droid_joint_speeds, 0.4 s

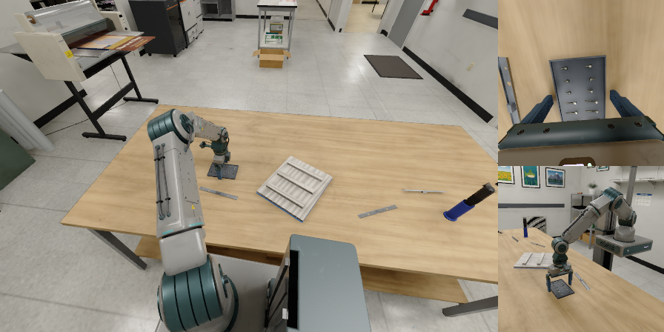R joints 61 65 -27 77 34 47 80, 194 -597 18, 0 1 -100, 1 -100 -1, 110. Torso joints 535. Base. Head -80 47. Camera -63 71 787, 12 -67 -73, -98 -17 0

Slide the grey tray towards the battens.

[0.00, 0.02, 0.01, -0.01, 0.01, -0.01, 0.00, 0.00, 0.000, 0.000, 0.000, 0.000, 0.00, 0.00]
